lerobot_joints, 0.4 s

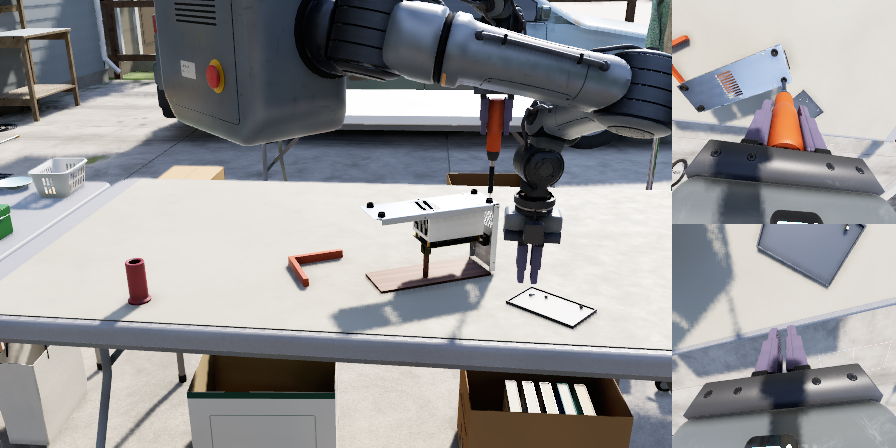R joints 73 50 -98 109 -73 -17 -75, 400 -248 121, 0 0 -100, 67 -75 -1, 12. L joints 114 -6 -122 69 -65 34 28, 548 -27 332, 0 0 -100, 67 -74 0, 35. Torso joints 484. Base. Camera -522 -924 642, 55 75 -36, 80 -60 -2
{"right_j1.pos": 73.2, "right_j2.pos": 50.1, "right_j3.pos": -98.4, "right_j4.pos": 109.2, "right_j5.pos": -73.0, "right_j6.pos": -16.8, "right_j7.pos": -74.6, "right_grip.pos": 12, "left_j1.pos": 113.8, "left_j2.pos": -5.6, "left_j3.pos": -122.4, "left_j4.pos": 69.3, "left_j5.pos": -65.0, "left_j6.pos": 33.9, "left_j7.pos": 28.0, "left_grip.pos": 37, "t1.pos": 484.0, "forward.pos": 0.0, "left.pos": 0.0, "turn_left.pos": 0.0}

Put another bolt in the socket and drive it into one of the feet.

{"right_j1.pos": 73.2, "right_j2.pos": 50.1, "right_j3.pos": -98.4, "right_j4.pos": 109.1, "right_j5.pos": -73.0, "right_j6.pos": -16.8, "right_j7.pos": -74.6, "right_grip.pos": 12, "left_j1.pos": 113.3, "left_j2.pos": -5.6, "left_j3.pos": -122.7, "left_j4.pos": 69.3, "left_j5.pos": -64.8, "left_j6.pos": 33.5, "left_j7.pos": 28.0, "left_grip.pos": 26, "t1.pos": 484.1, "forward.pos": 0.1, "left.pos": 0.0, "turn_left.pos": 0.0}
